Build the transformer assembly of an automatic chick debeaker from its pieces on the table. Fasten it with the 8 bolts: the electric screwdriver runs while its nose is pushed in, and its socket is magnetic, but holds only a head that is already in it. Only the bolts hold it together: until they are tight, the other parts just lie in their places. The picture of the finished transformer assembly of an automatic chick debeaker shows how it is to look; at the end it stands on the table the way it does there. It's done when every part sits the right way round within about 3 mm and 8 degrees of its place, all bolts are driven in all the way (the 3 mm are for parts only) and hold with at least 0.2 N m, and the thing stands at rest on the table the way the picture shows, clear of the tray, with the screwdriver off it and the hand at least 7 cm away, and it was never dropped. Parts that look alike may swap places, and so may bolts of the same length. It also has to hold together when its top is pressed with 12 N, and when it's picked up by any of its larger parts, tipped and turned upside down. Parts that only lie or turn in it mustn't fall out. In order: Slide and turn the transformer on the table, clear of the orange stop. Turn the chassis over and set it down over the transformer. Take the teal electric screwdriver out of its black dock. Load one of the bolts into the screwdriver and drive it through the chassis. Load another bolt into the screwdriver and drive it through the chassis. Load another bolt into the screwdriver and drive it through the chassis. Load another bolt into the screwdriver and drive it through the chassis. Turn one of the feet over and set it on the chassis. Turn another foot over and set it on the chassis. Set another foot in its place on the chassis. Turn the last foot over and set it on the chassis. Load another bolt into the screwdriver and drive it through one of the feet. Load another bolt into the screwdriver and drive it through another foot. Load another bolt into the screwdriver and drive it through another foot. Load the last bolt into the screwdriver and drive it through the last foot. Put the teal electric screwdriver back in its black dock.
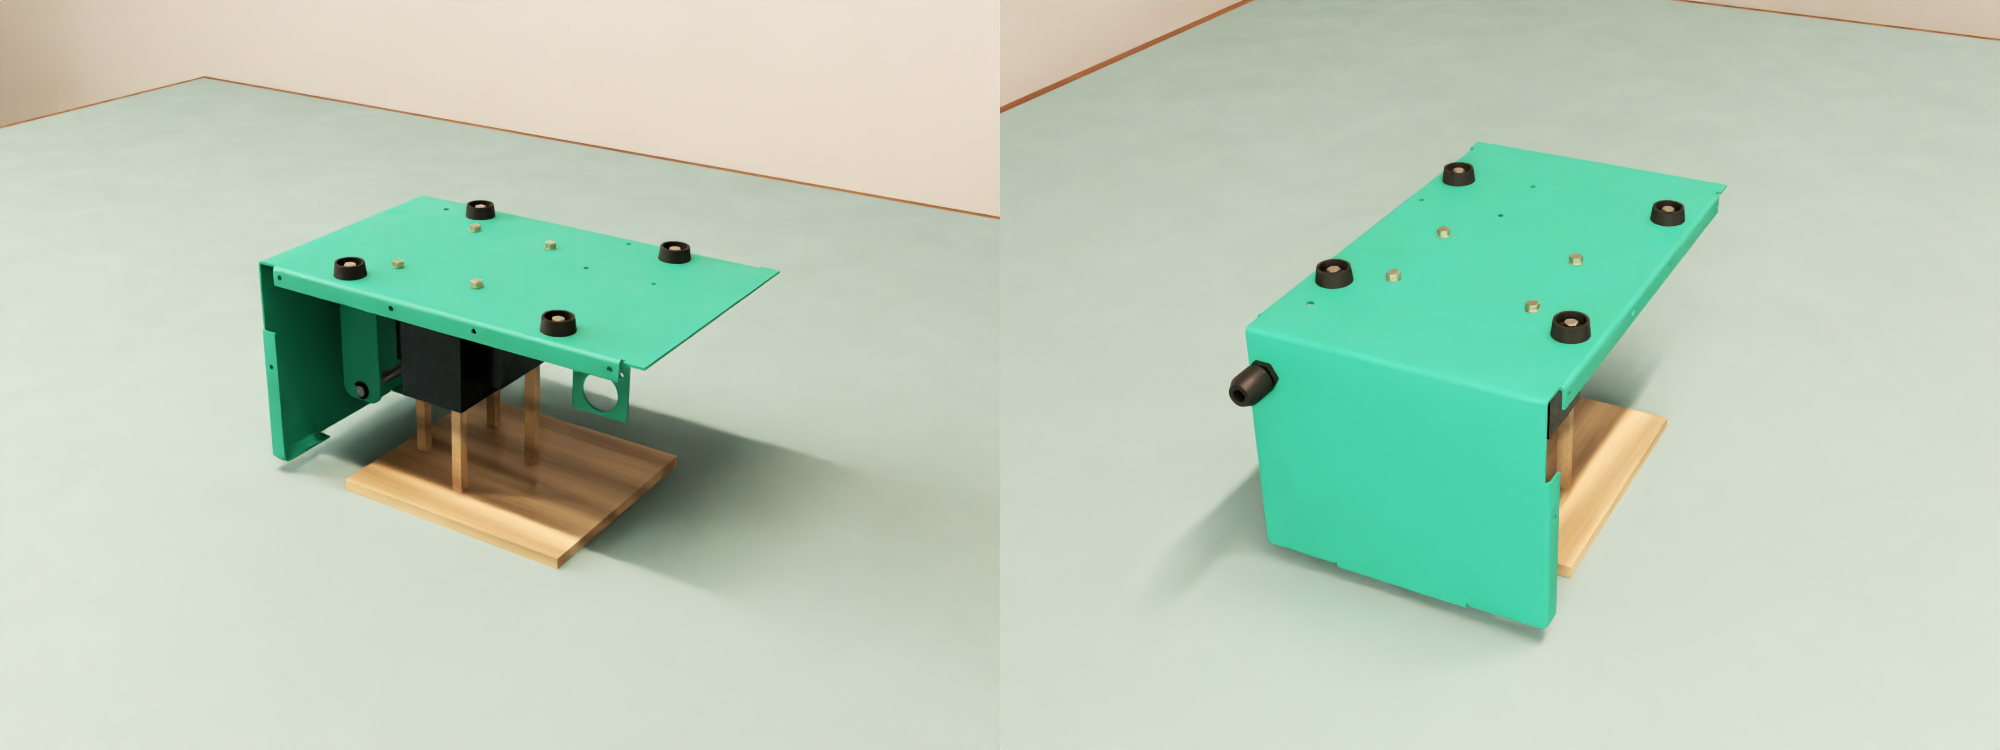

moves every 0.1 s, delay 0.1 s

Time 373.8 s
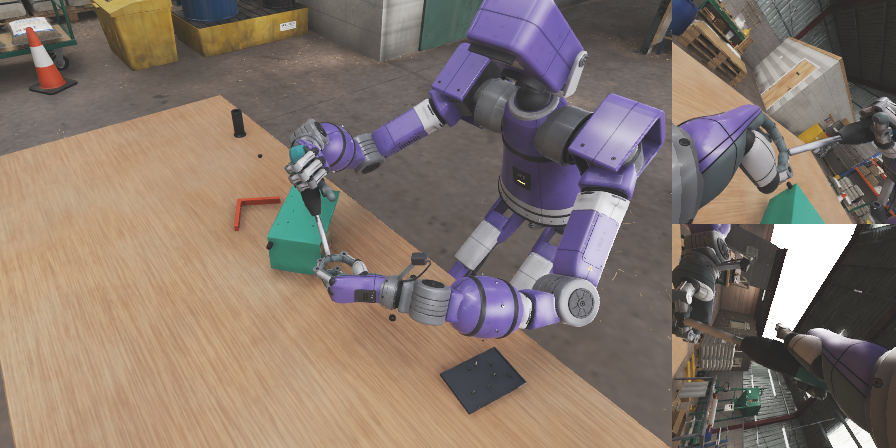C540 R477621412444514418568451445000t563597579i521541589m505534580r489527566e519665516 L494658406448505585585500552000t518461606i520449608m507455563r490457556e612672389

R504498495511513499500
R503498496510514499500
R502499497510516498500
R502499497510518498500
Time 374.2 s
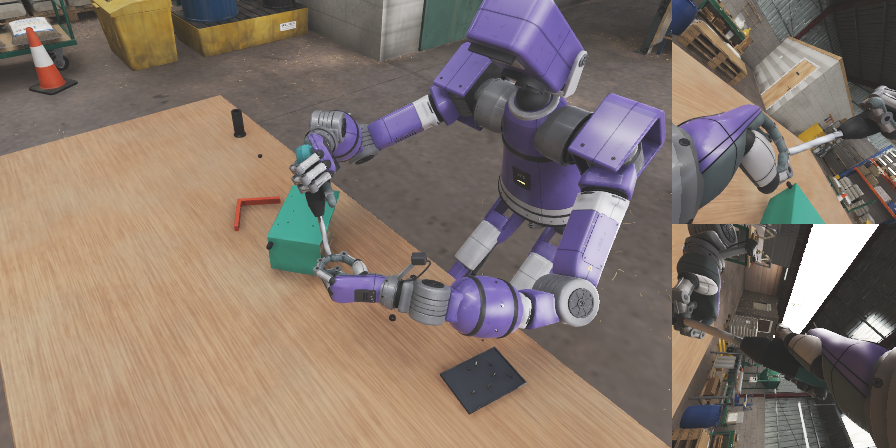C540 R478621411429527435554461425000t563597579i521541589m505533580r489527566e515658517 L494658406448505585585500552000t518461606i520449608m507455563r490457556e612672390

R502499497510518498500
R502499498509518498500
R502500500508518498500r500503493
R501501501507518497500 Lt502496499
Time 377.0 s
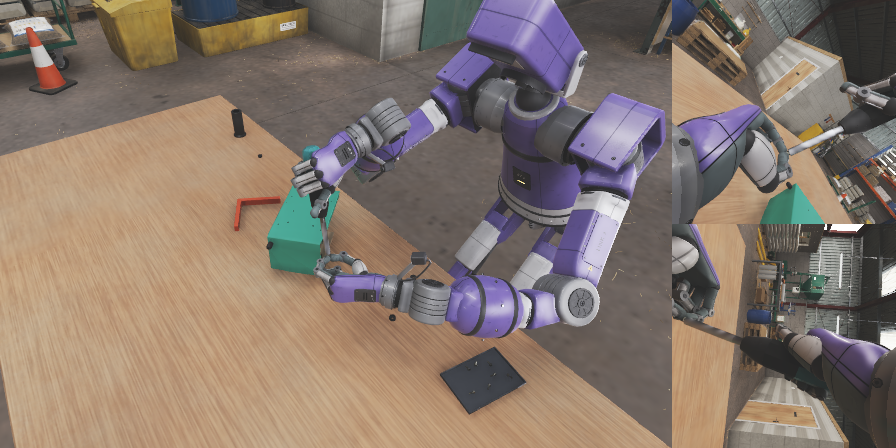C540 R478622416413549508480480404000t563597578i521541589m505533580r489526565e519653488 L494658406448505585585500552000t518461606i519449608m507455562r490457556e612671389

hold
R500498500
hold
R501498501
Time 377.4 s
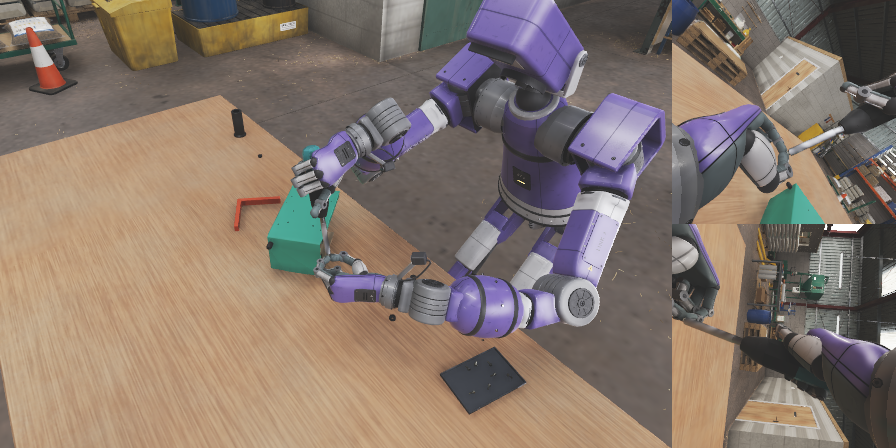C540 R478621416413549508479480404000t563597578i521541589m505533580r489526565e519652487 L494658406448505585585500552000t518461606i519449608m507455562r490457556e612671389

hold
hold
R500499500
R500499500499500499500
hold
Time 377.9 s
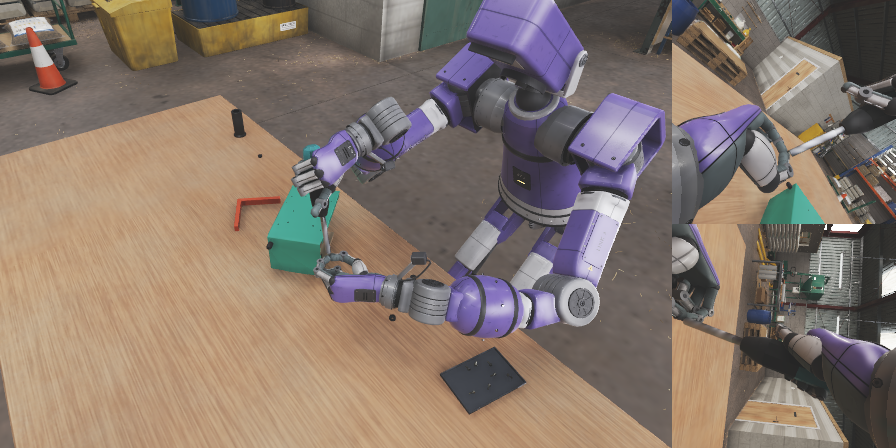C540 R478621416413549508480480404000t564597578i521541589m505533580r489526565e519652487 L494658406448505585585500552000t518461606i519449608m507455562r490457556e612671389

hold
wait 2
R500498500
hold
hold
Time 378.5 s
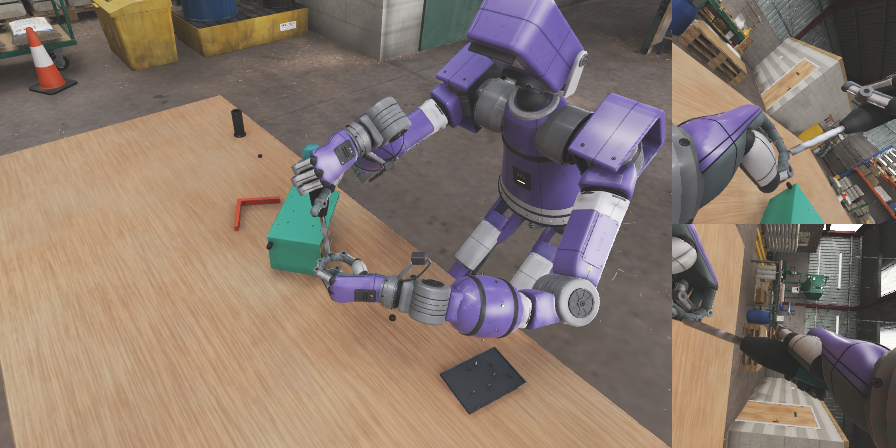C540 R477621416413549508480479404000t564597578i521541589m505533580r489526565e519652487 L494658406448505585585500552000t518461606i519449608m507455562r490457556e612671389

R501499500
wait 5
R501502500
R501504499
R501503499500498500500
R501501498500496500500
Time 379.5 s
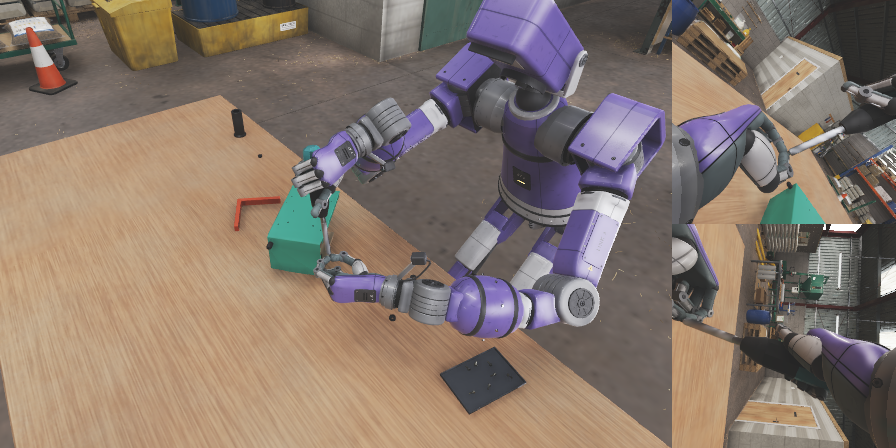C540 R478622416413549508480479404000t564597578i521541589m505533580r489526565e520653488 L494658406448506585585500552000t518461606i519449608m507455562r490457556e612672389

R500500497499491501500i500498491 L500498501
R500500496497485503500 Li501505496
R500500496497483504500r500503493
R500499495497482504500
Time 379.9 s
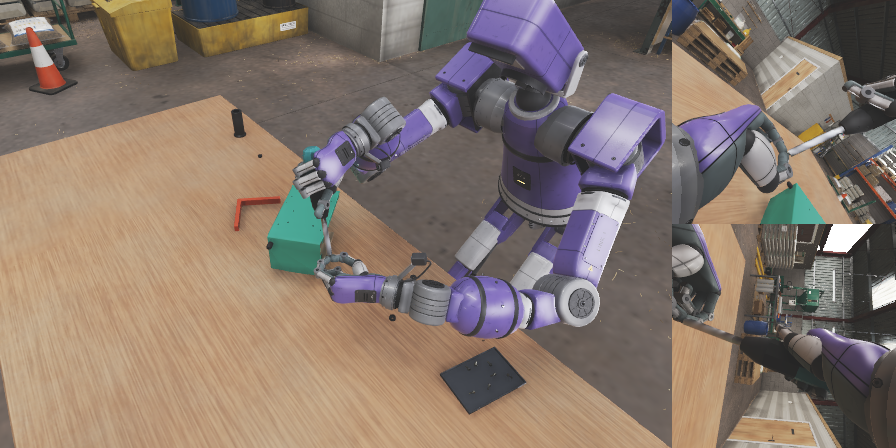C540 R478622414412547495493477403000t563597578i521541588m505533580r489526565e519655492 L494658406448505585585500552000t518461606i519449608m507455562r490457556e612672389

R501499494497482504500
R501500494497482505500r500503493
R501499495497482505500 Lt502497499i501504497m500500501
R502500495497482504500 Lm500500502r500501501
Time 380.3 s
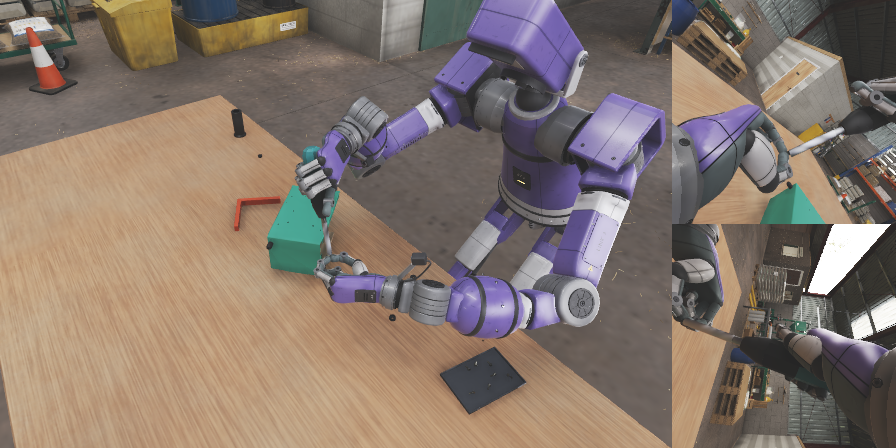C540 R478621411414540470521474406000t563597578i521540588m505533580r489526565e517657501 L494658406448505585585500552000t518461606i519449608m507455562r490457556e612672389

R502499495497482504500r500503493
R502499495497482504500 Li501505497
R502499495497482504500 Lm500500499
R502499496497482505500r500503493 Lr500499499
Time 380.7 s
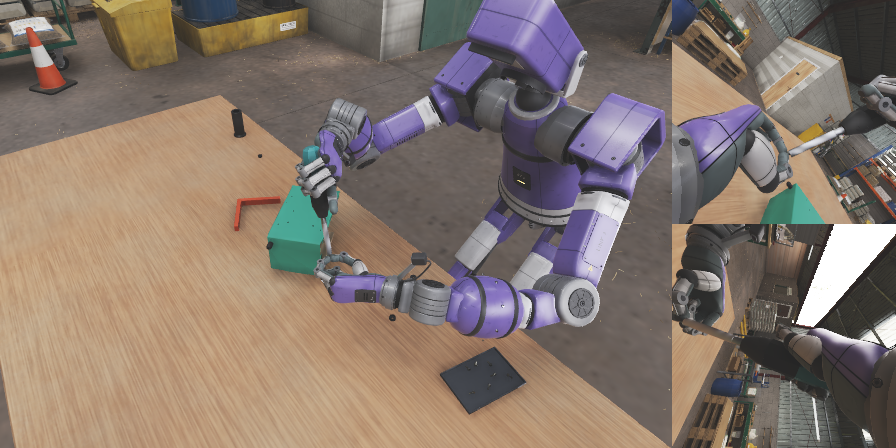C540 R479620408423533446547472416000t564597578i521540588m505533580r489526564e515656509 L494658406448505585585500552000t518461606i519449608m507455564r490458557e612672389

R503499497497483504500 Lt502496498
R503499497497483504500
R503499497497486504500
R502499497497490503500
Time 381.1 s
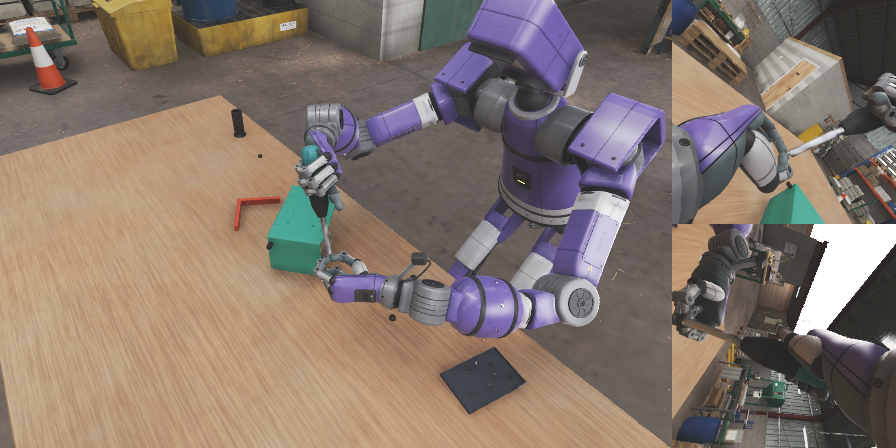C540 R481619406438526426569473433000t564597578i521540588m505533580r489526564e512652514 L494658406448505585585500552000t518461606i519449608m507455563r490457556e612672389

R501499498498494501500e499498499
R501499499r500503493
R501498500500500500500
hold
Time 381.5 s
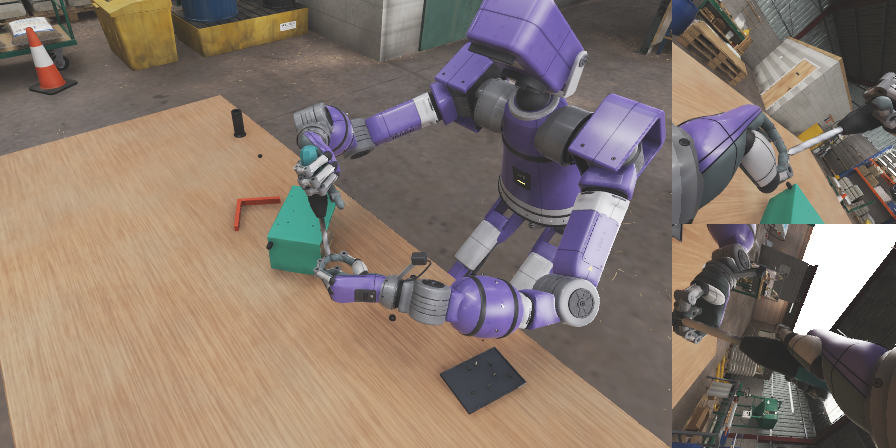C540 R482618405445522419576473441000t564597578i521540588m505533580r489526564e512652514 L494658406448505585585500552000t518461606i519449608m507455563r490457556e612672389

Rm500501491
hold
hold
hold
hold
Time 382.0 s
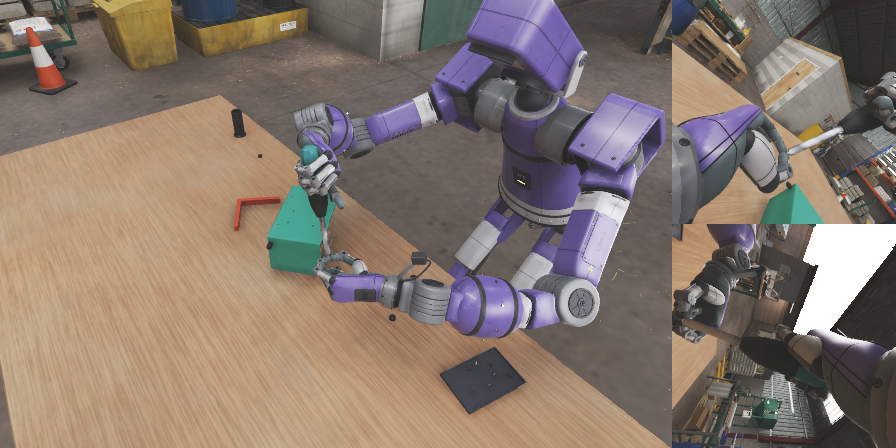C540 R482618405445522420576473441000t564597578i521540588m505533579r489526564e512652514 L494658406448505585585500552000t518461606i519449608m507455563r490457556e612672389

hold
R500499500 Li501504497
R500498501
hold
hold
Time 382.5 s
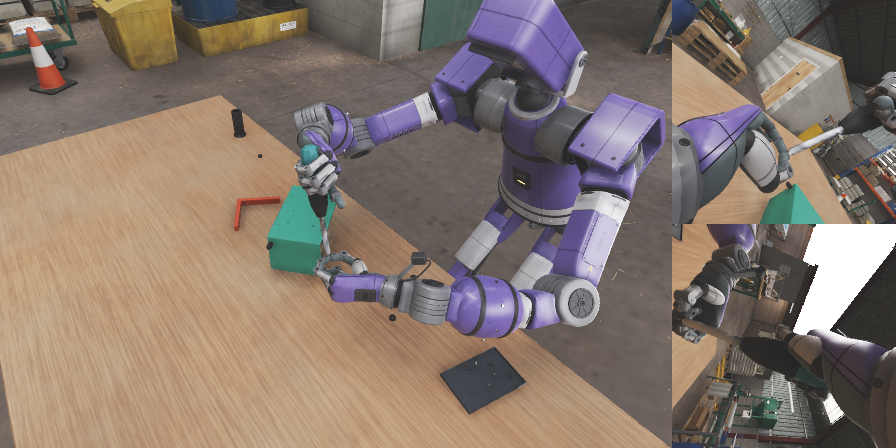C540 R482618405445522420576473441000t564597578i521540588m505533579r489526564e512652514 L494658406448505585585500552000t519461606i519449608m507455563r490457556e612672389

R500499500
hold
hold
hold
hold
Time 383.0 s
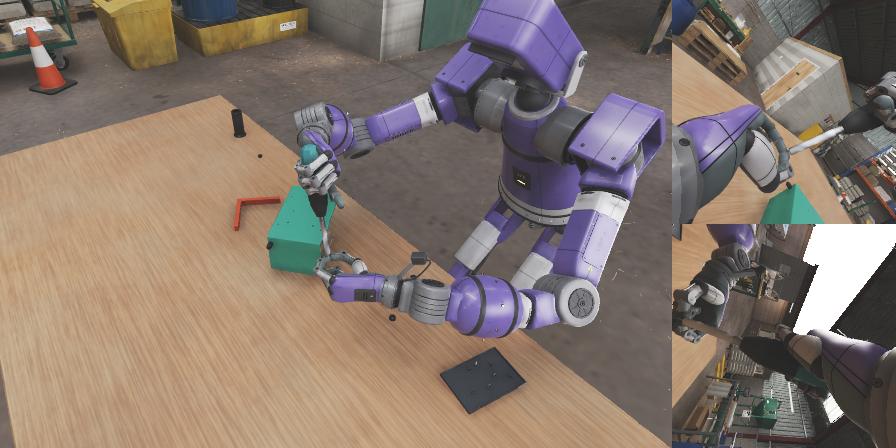C540 R482618405445522420576473441000t564597578i521540588m505533579r489526564e512652514 L494658406448505585585500552000t519461606i519449608m507455563r490457556e612671389

Lt500496498
R500499500501500500500
hold
hold
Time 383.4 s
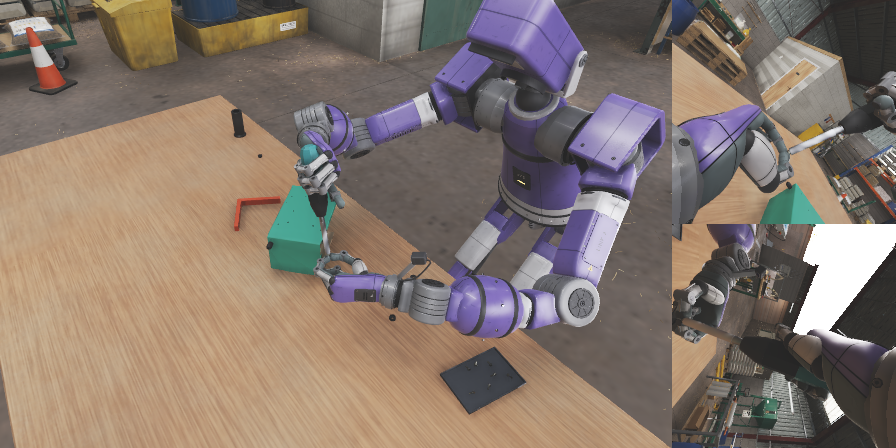C540 R482618405445522420576473441000t564597578i521540588m505533579r489526564e512651514 L494658406448505585585500552000t519461606i519449608m507455563r490457556e612671389

R500499501
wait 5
R500497501500500499500
R498494505498500498500
R495494509496500497500
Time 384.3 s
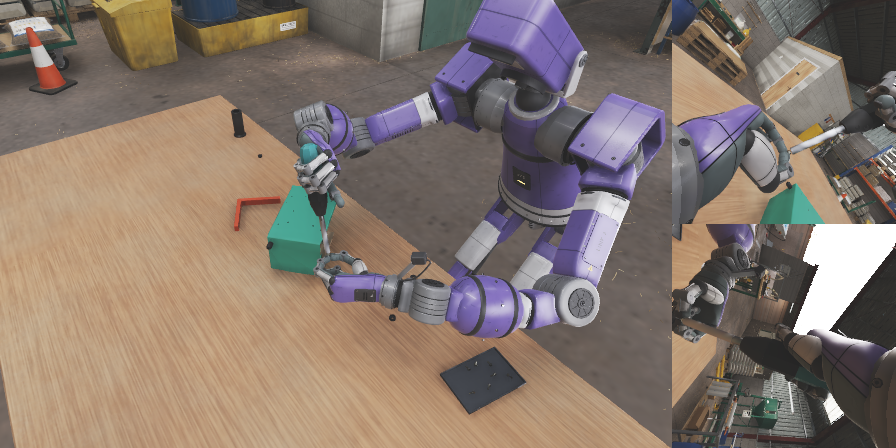C540 R482617405445522419576472441000t564597578i521540588m505533579r489526564e512651514 L494658406448505585585500552000t519461606i519449608m507455563r490457556e612671389

R493499511494499496500
R492502512492499495500
R492503512491499495500 L500501500
R493504512492499495500
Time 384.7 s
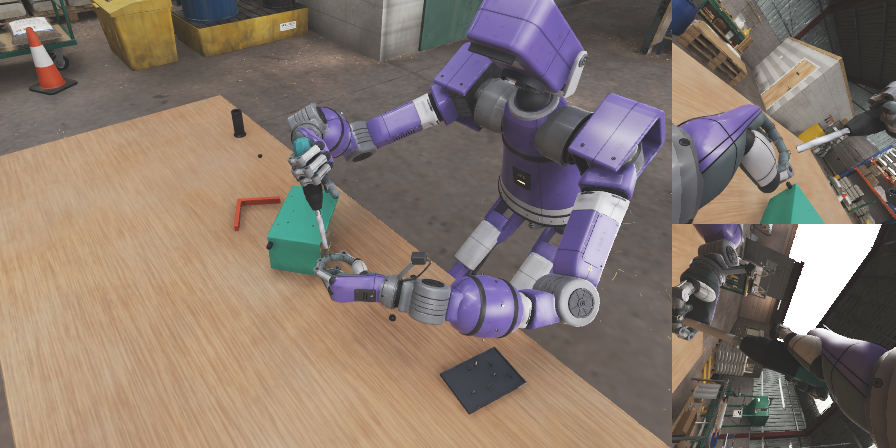C540 R479616410447516417574462445000t564597578i521540588m505533579r489526563e514655516 L494658406448505585585500552000t519461606i519449608m507455563r490457556e612671389

R493504512492499494500
R493503512491499494500
R492503512491500495500
R494503510493500496500
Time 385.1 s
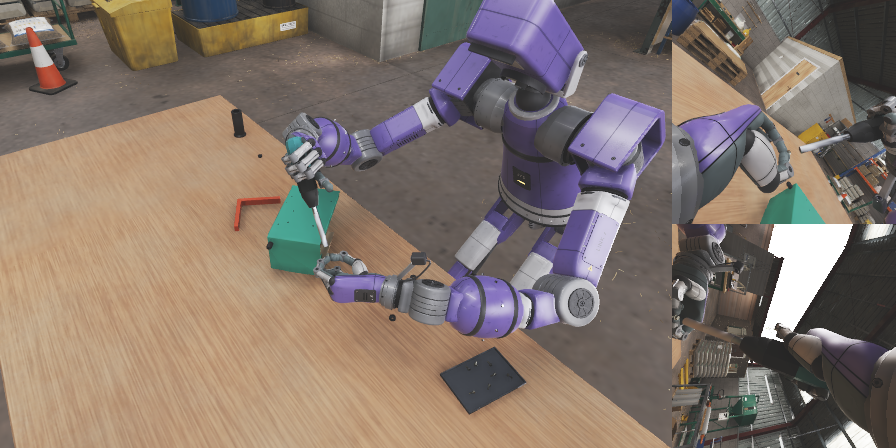C540 R475618416449509414572449452000t564597578i521540588m505533579r489526563e518663517 L494658406448505585585500552000t519461606i519449608m507455563r490457556e612672389

R497501505
hold
hold
hold
hold
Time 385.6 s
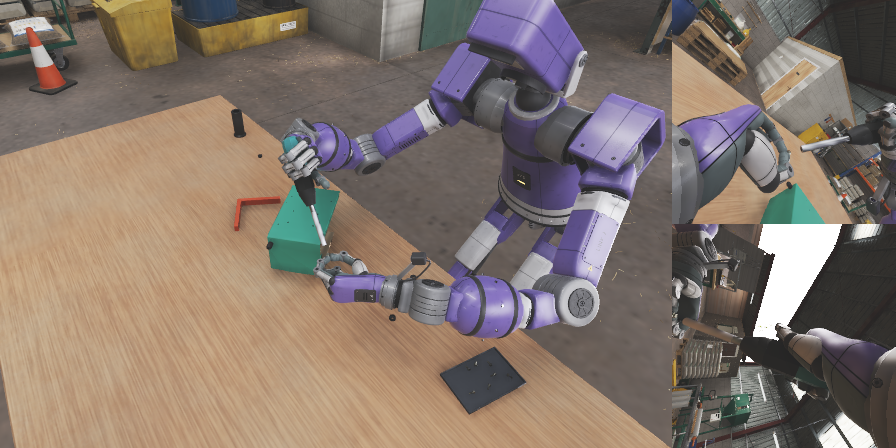C540 R474619418449506414571445455000t564597578i521540588m505533579r489526563e520666517 L494658406448505585585500552000t519461606i519449608m507455563r490457556e612672389

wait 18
Lt499496498
hold
hold
hold
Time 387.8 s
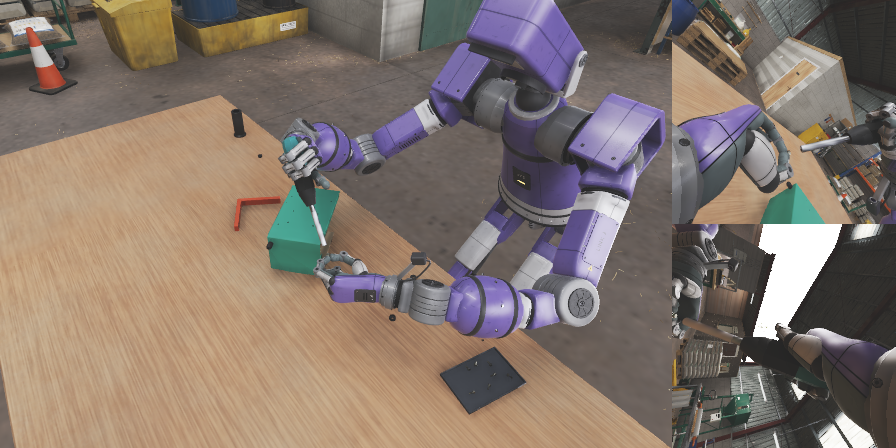C540 R474619418449506414571445455000t564597578i521540588m505533579r489526563e520666517 L494658406448505585585500552000t518461606i519449608m507455563r490457556e612672389

hold
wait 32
R502502498
R504505494
R505507493
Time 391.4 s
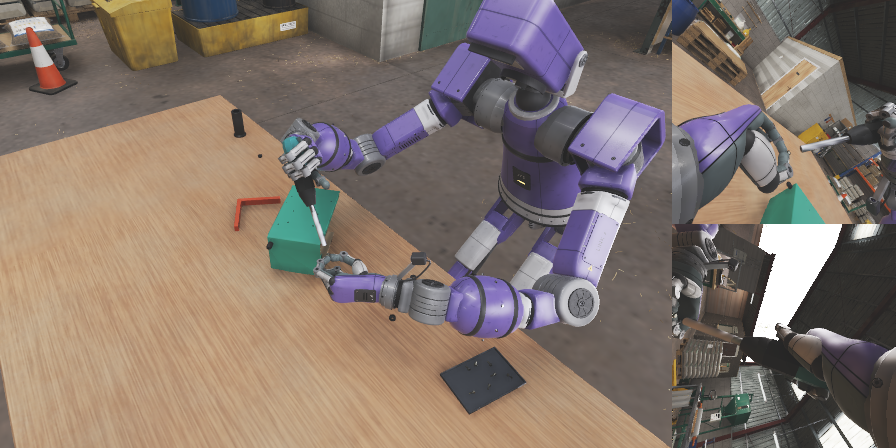C540 R474619417449506414571445455000t564597578i521540588m505533579r489526563e520666517 L494658406448505585585500552000t518461606i519449608m507455563r490457556e612672389

R503506496
R501504500 L500499500
R500502501
R500501500
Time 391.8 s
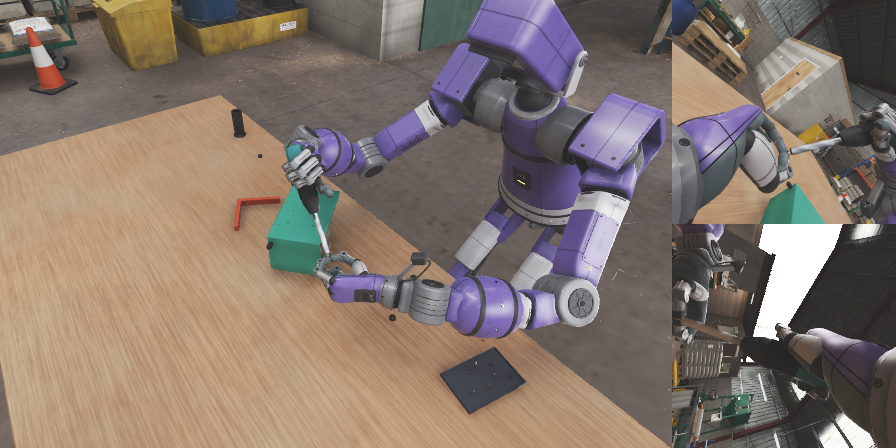C540 R476622415449506414570445455000t564597578i521540588m505533579r489526563e521668516 L494658406448505585585500552000t518461606i519449608m507455563r490457556e612672389

R500500499
R501500498
hold
R501499499
